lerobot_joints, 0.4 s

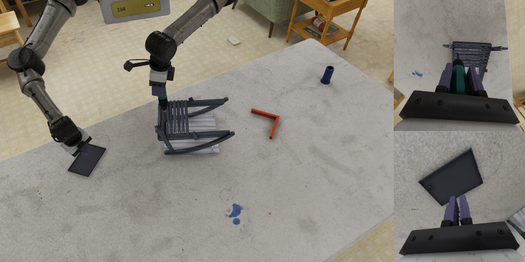R joints 62 41 -77 68 83 -83 -14, 576 -325 86, -16 10 -98, -62 76 18, 6. L joints 107 12 -111 75 -63 72 -53, 590 3 344, -3 -16 -99, -95 32 -2, 30. Torso joints 376. Base. Camera 1390 -58 1064, -62 15 -77, 26 97 -2
{"right_j1.pos": 62.3, "right_j2.pos": 41.1, "right_j3.pos": -77.4, "right_j4.pos": 68.1, "right_j5.pos": 82.9, "right_j6.pos": -82.7, "right_j7.pos": -14.4, "right_grip.pos": 7, "left_j1.pos": 106.5, "left_j2.pos": 12.2, "left_j3.pos": -110.8, "left_j4.pos": 75.0, "left_j5.pos": -63.2, "left_j6.pos": 71.6, "left_j7.pos": -52.8, "left_grip.pos": 32, "t1.pos": 376.3, "forward.pos": 0.0, "left.pos": 0.0, "turn_left.pos": 0.0}

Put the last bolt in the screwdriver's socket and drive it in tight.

{"right_j1.pos": 59.2, "right_j2.pos": 44.0, "right_j3.pos": -75.9, "right_j4.pos": 66.8, "right_j5.pos": 79.3, "right_j6.pos": -70.4, "right_j7.pos": -40.8, "right_grip.pos": 9, "left_j1.pos": 104.4, "left_j2.pos": 12.4, "left_j3.pos": -111.2, "left_j4.pos": 71.2, "left_j5.pos": -62.9, "left_j6.pos": 72.0, "left_j7.pos": -53.3, "left_grip.pos": 0, "t1.pos": 376.5, "forward.pos": 0.0, "left.pos": 0.0, "turn_left.pos": 0.0}
